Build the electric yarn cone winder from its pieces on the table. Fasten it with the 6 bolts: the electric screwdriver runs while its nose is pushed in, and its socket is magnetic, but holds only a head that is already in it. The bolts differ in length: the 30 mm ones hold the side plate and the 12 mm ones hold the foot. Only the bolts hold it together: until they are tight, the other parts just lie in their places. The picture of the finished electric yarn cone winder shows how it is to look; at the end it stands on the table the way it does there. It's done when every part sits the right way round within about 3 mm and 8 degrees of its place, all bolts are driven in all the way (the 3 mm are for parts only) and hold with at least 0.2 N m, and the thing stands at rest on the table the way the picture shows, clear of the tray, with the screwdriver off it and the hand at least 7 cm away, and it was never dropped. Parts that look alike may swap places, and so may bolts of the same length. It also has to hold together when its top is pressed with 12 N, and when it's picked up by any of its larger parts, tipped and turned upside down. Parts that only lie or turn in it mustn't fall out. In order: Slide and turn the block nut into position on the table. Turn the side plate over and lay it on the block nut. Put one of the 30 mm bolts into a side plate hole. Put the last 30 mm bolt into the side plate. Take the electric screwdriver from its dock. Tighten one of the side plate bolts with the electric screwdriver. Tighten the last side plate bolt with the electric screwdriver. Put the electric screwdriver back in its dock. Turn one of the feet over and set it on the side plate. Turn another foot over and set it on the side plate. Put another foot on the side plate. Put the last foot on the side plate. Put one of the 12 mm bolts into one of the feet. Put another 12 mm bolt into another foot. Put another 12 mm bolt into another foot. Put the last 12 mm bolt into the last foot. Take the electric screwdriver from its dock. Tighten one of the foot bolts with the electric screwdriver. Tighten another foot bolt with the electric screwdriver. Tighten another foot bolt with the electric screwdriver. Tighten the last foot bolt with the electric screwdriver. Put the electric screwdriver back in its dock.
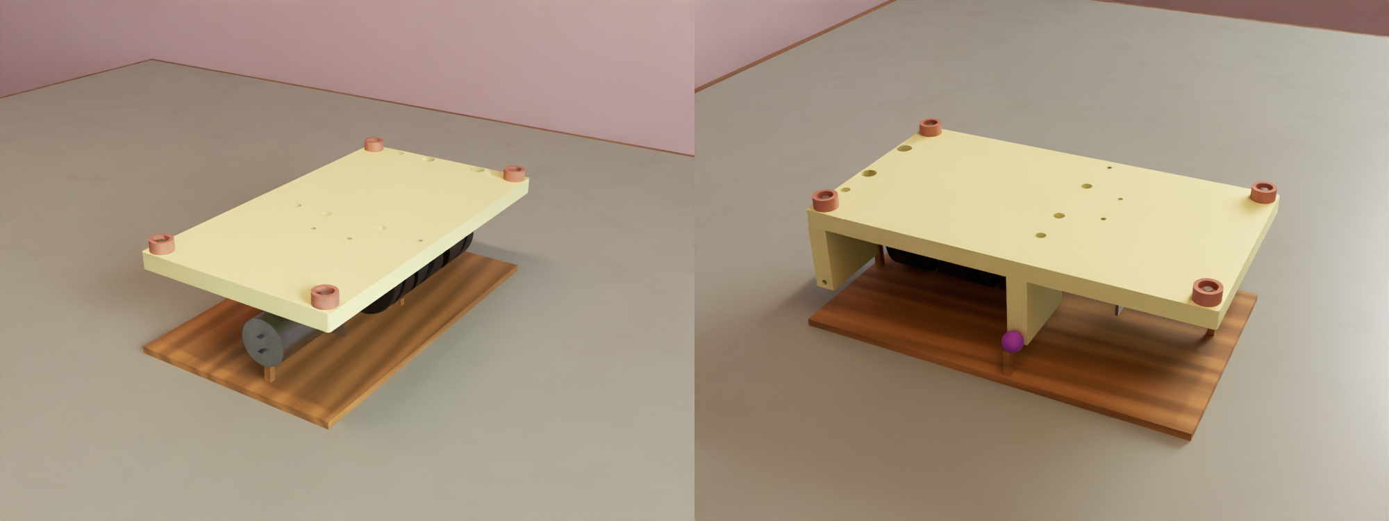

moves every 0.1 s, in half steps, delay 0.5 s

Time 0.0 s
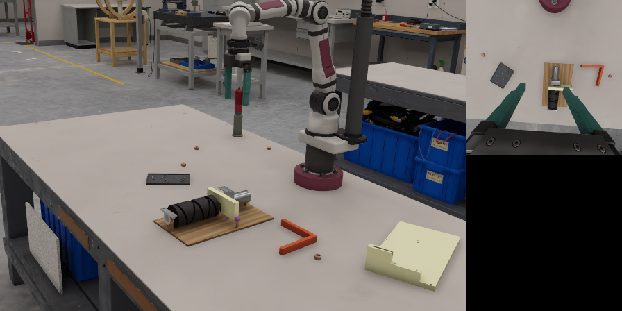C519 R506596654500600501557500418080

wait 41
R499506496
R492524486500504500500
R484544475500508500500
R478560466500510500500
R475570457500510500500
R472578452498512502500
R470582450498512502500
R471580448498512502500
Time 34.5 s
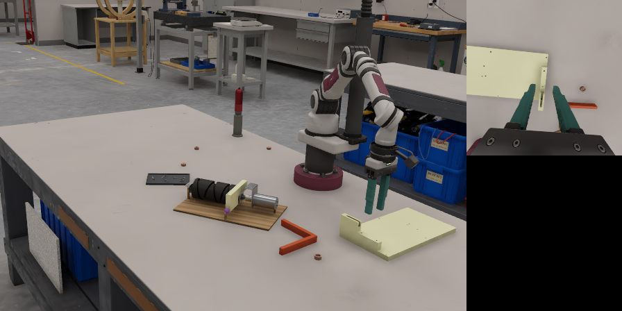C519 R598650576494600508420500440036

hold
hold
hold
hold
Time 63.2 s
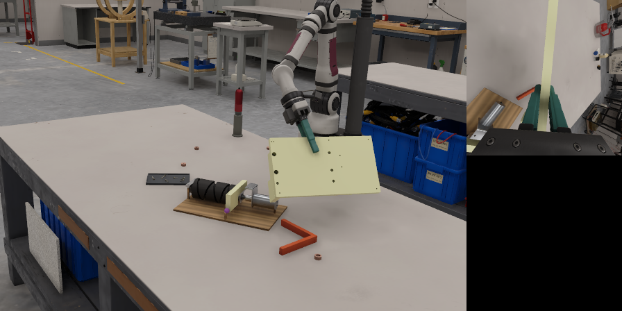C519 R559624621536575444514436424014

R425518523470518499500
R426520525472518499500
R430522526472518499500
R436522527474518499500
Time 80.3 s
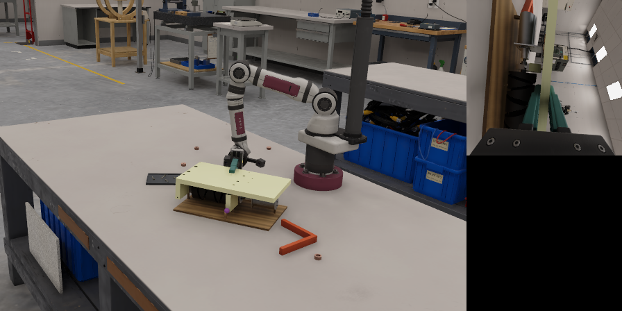C519 R504654650488500401502400500014

hold
R500496500
R500498500
R500500500
R500500500
R500500500
R500500500496500499500
R500500500496500497500
R500500500
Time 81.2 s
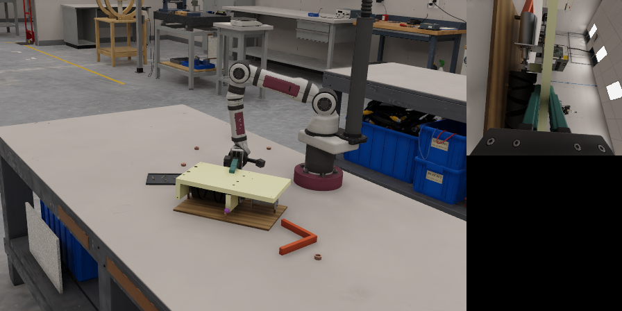C519 R504655650488500401502400500014

R500500500496500499500
hold
hold
hold
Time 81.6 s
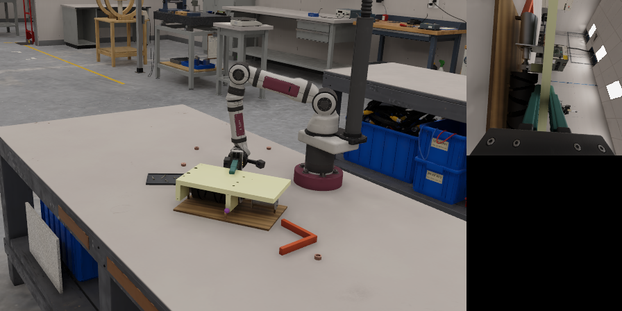C519 R504655650488500401500400500014

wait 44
R500502500502500498514
R500502500502500498506
R500502500500500500500
hold
hold
hold
hold
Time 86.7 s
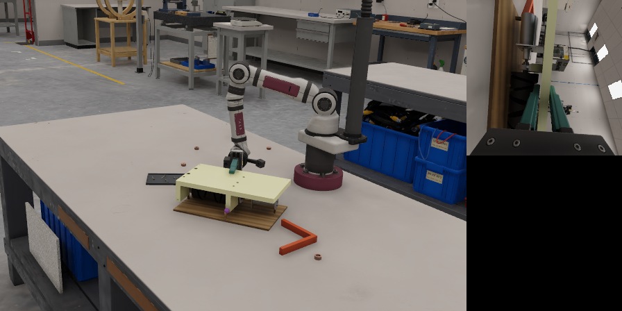C519 R504655650488501401499400499027

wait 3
R501500504
R501500514
R502500525
R504498535
R504498543
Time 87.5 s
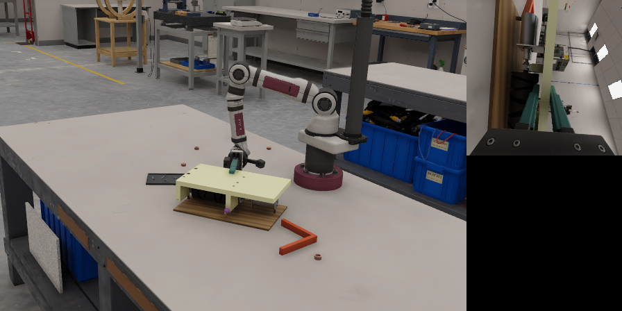C519 R504656650488501401500400499020

R504500545498500500500
R504500543
R505500538
R505500529
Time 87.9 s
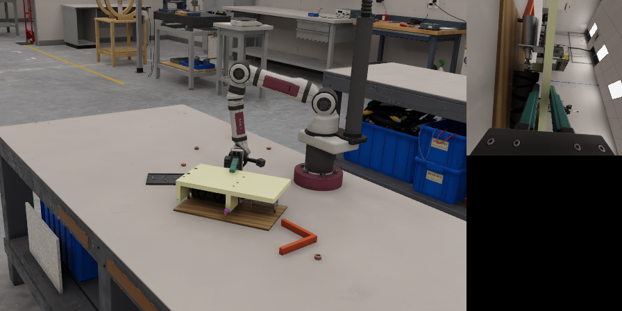C519 R505655654488501401500400499020

R503500517
hold
hold
hold
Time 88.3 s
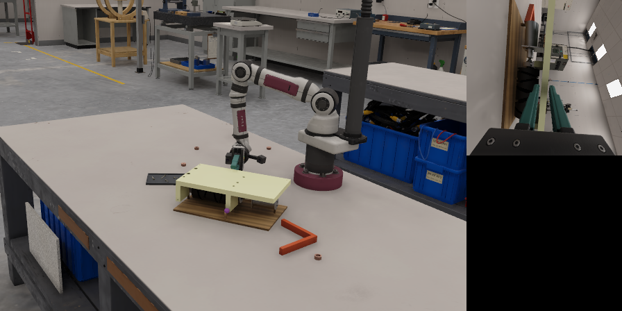C519 R506655663487500401500400500020

hold
hold
hold
hold
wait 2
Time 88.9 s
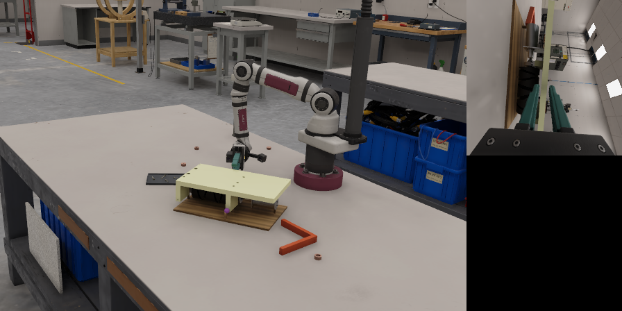C519 R506655666488500401500400500020

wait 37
R493494503502502498500
R482480509509506494500
R471466515516510489500
R462456522521512485500
R455454524524514482491
R449454525526516480500
R449460525526518480500
R450466528526518480500
R452472528528518481500
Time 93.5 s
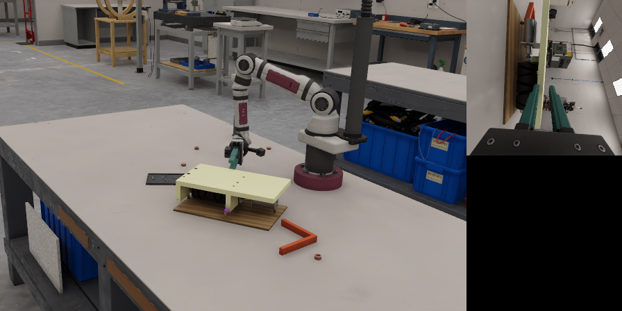C519 R502651668483509402494401492020

R452476528528518481500
R452480528526518478500
R454486528526518478500
R454490530528518481500
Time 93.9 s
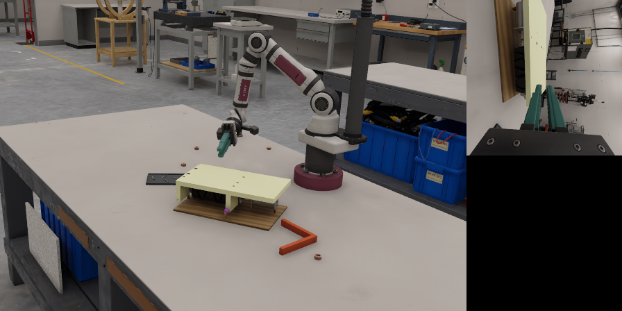C519 R491641674474533409476407473011

R456494531528518481500
R454496530528518481500
R454502530528518479500
R454508530528518479500
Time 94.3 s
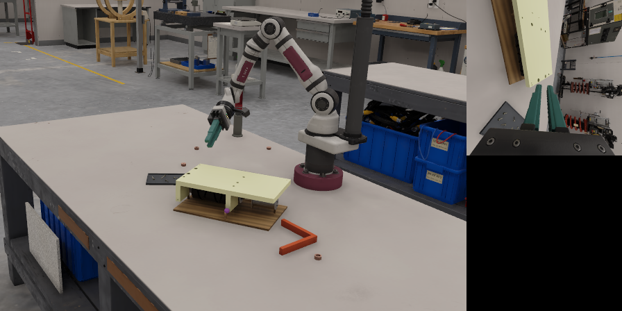C519 R482637679471551419460417461011

R454514530528520481500
R456518531530520481500
R458522531530518481500
R457528533528518481500
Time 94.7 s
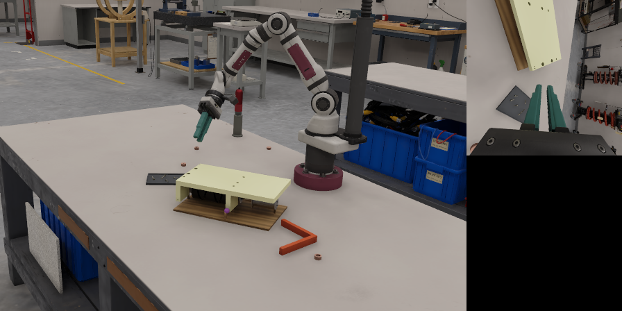C519 R473636686471570435444433452011

R457532533528518481500
R458536531528518479500
R460542531530518479500
R460548529530518481500
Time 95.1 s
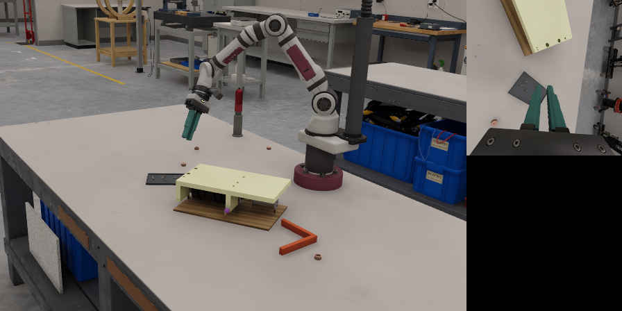C519 R463639692476586455429453448011

R461550527528516483500
R465550526526514482500
R471546523521512485500
R480534519514510490500
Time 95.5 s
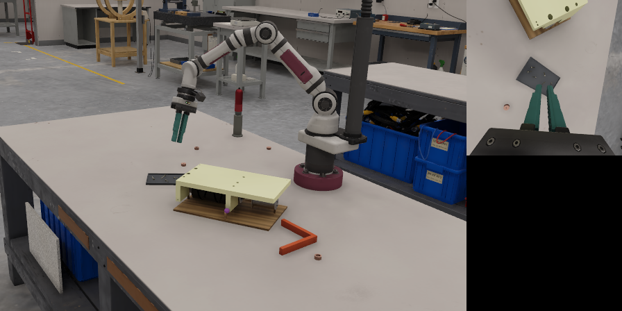C519 R454645699485596475417475450011

R490520508507506495500
hold
hold
hold
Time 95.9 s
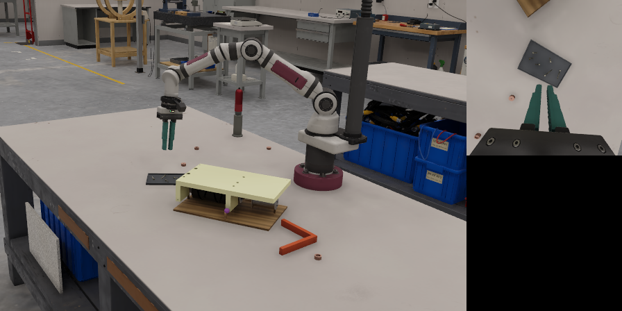C519 R446655705497600495410495457011

hold
hold
hold
hold
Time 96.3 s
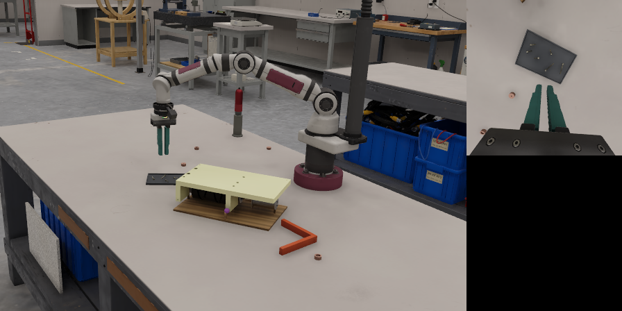C519 R444658706500600499408500460011

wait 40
R497504491
R489516472500504500500
R482530452500508500500
R478538439500512500500
R477542437500510500500
R480544444500508502500
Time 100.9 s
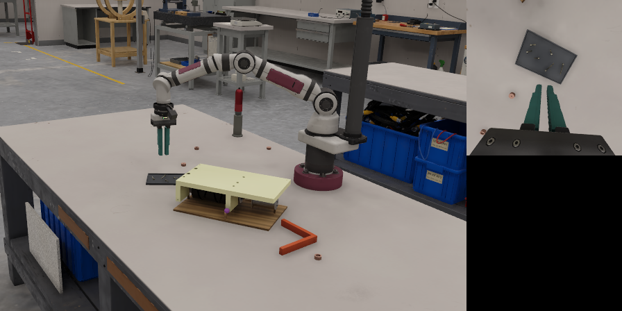C519 R444659706500600499408500460011

R485542459500506502500
R490538478500504502500
R496528491
R498514498
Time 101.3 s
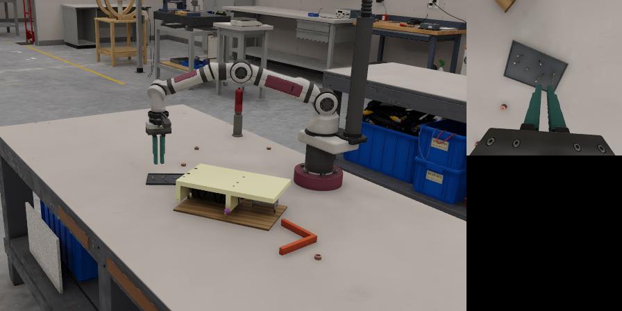C519 R440666695501600500406501466011

R498504500
hold
hold
hold
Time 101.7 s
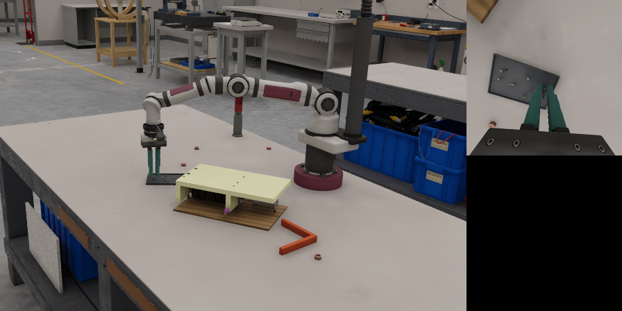C519 R439673689500600500405500469011

hold
hold
hold
hold
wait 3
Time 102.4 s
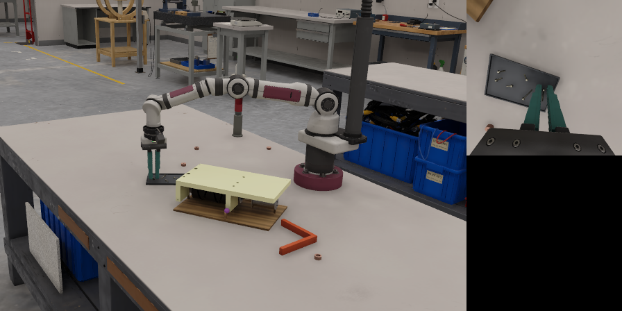C519 R438674689500600500405500469011

R500502500
R500506500
R500510502
R500510502
R500508502
hold
R500500500
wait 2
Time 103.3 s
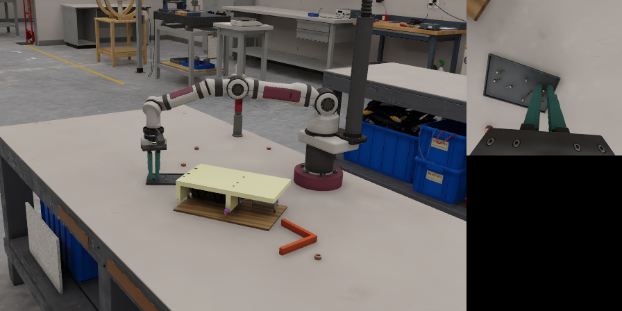C519 R438676689500600500405500469011

R500500500500500500489
hold
hold
hold
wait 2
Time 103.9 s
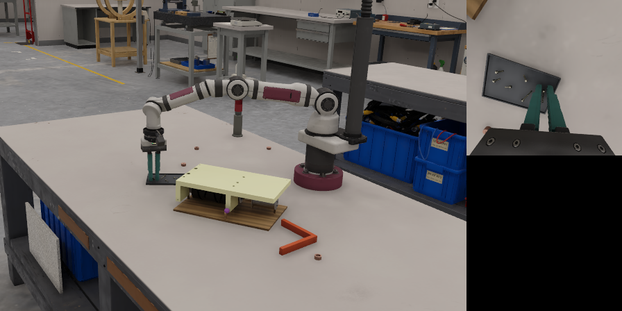C519 R438676689500600500405500469011

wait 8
R500498500
R500486498
R503468496498500500500
R507454493492500497500
R514444488485500495500
R524442482477500492500
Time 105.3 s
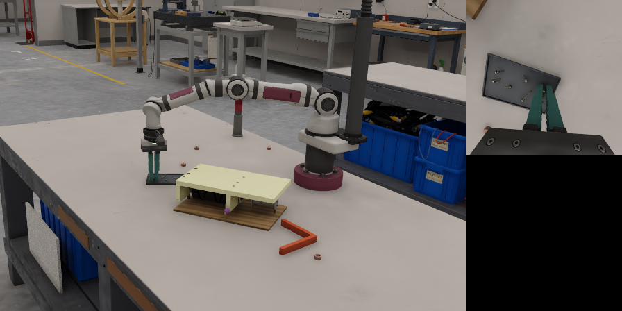C519 R438676689500600500405500469006

R530442479469500490500
R533446475466500488500
R536448472462502487500
R536452472462500487500
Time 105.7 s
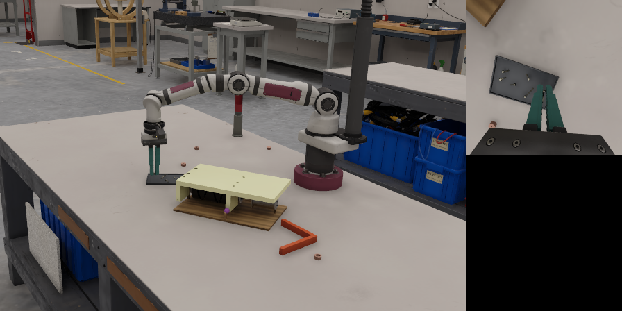C519 R440667688501600495405499469006

R538456472462500487500
R536460472462500487500
R535462474461500489500
R536468472459500489500
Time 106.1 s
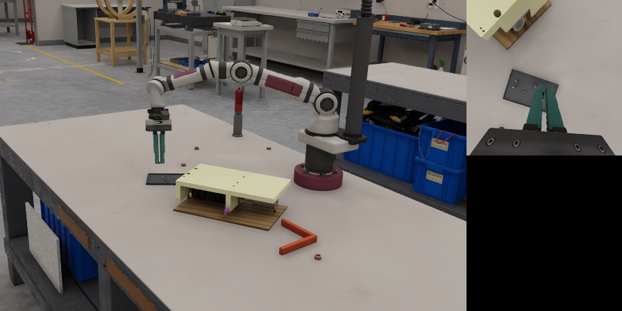C519 R446656683507596472405499470006

R535472474462500487500
R535476474462500487500
R535478476462500487500
R535482476461500489500
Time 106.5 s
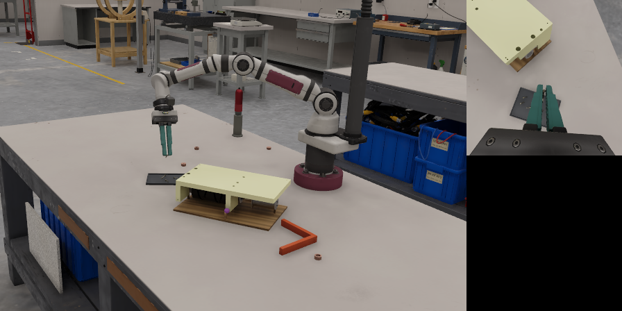C519 R453647677514584448405498470006

R535486476461498489500
R535490476461498489500
R535494476462500487500
R534500478462500487500
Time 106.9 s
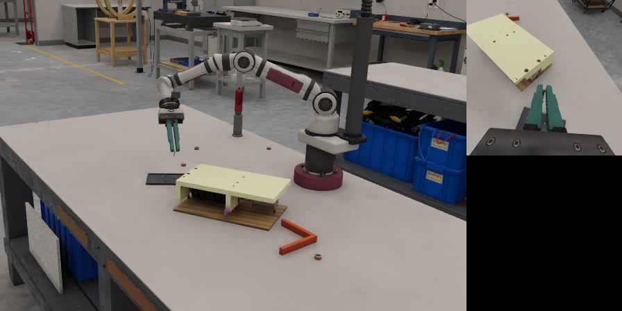C519 R460642671520566428404497472006

R533504477461500489500
R532506479463500489500
R530510481467500490500
R523514484473500491500
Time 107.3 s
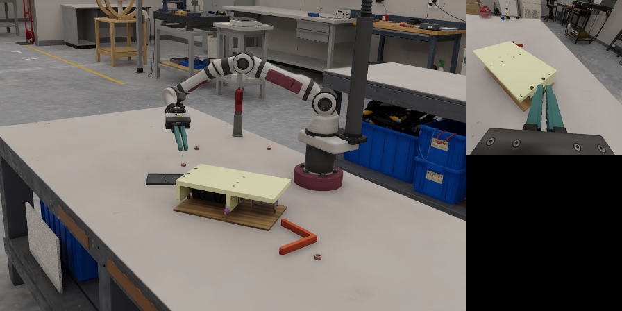C519 R467640666524543413404497472006

R519518487481498494500
R511520494488498498500
R505520497
R500518500
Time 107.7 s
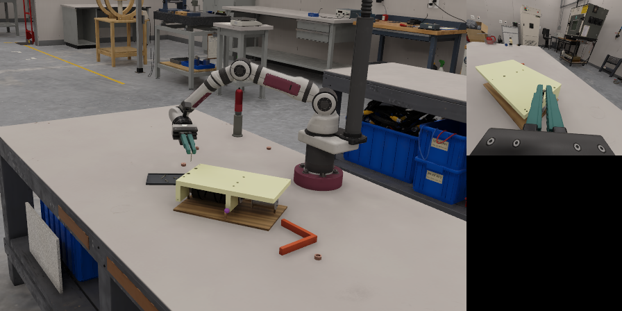C519 R474641662526517405404497474006

R500514500
R500508502
R500504500
hold
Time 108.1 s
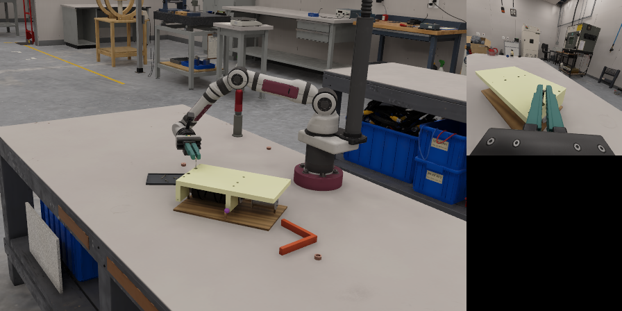C519 R476645660527506404404497473006

hold
hold
hold
hold
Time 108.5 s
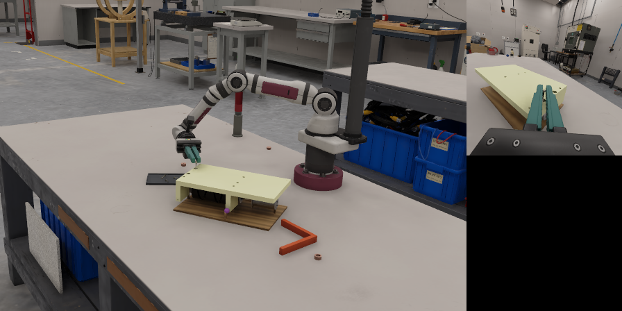C519 R476647660527507404404497473006

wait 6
R500502500
R500504502
hold
hold
hold
hold
hold
R500502500
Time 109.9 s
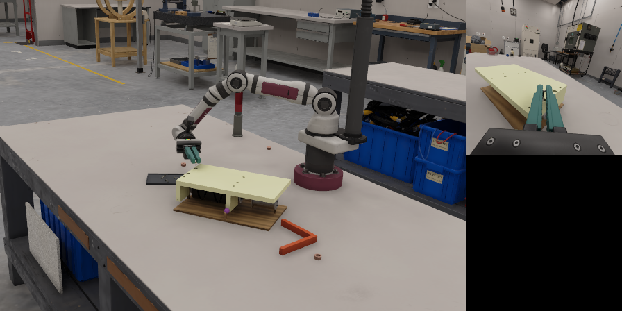C519 R476647660527507404404497473006

R500504500
R500504500
R500504500
R500506500
R500506500
R500508500502500500500
hold
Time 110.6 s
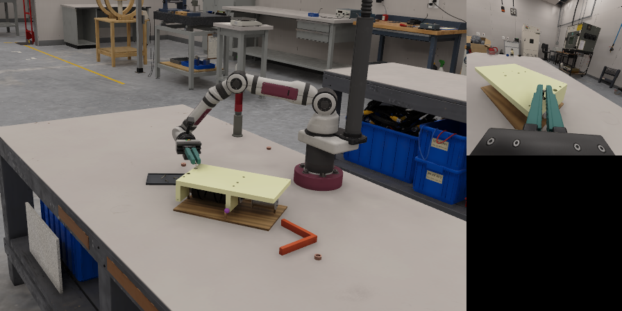C519 R476648660527507404404497473006

hold
hold
hold
hold
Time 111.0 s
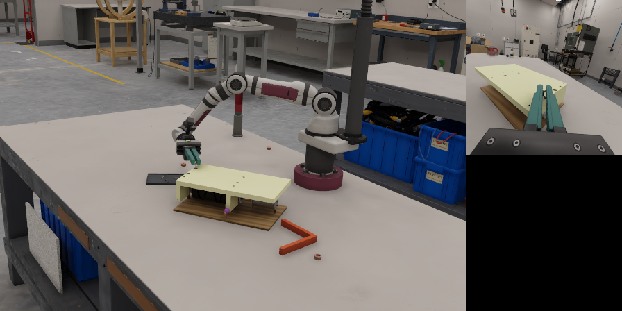C519 R476648660527506404404497473006

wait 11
R502506500
R500504500
R500500500500500500500
hold
R500498500498500502500
hold
hold
hold
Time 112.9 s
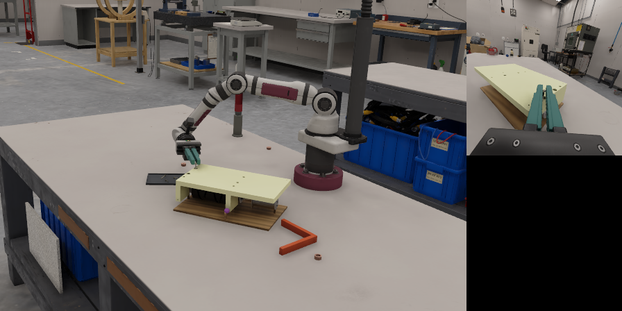C519 R476648660527506404404497473006

hold
hold
hold
hold
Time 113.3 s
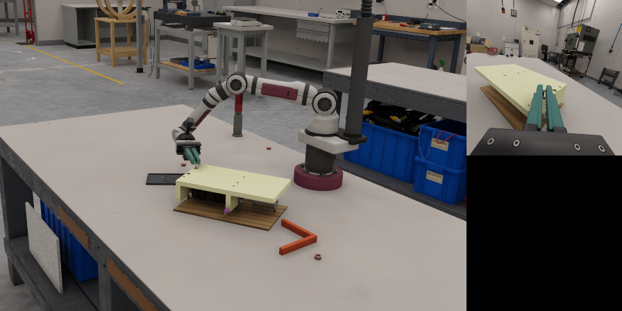C519 R476648660526505404404496473006

hold
hold
R502500500
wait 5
R500502500
R500504500
R500504500
R500506500502500500500
hold
hold
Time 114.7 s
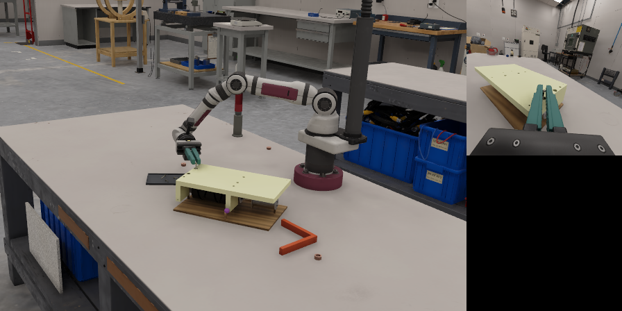C519 R476648661527505404404496473006

hold
hold
hold
hold
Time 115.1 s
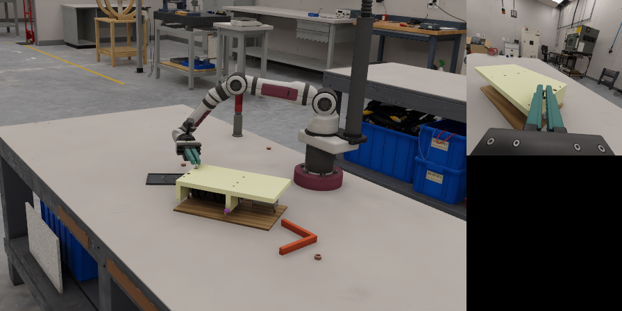C519 R476648660526505404404496473006

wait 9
R502504500
R500502500
R500498500500500500500
R500498500498500498500
R500498500497500495500
hold
hold
hold
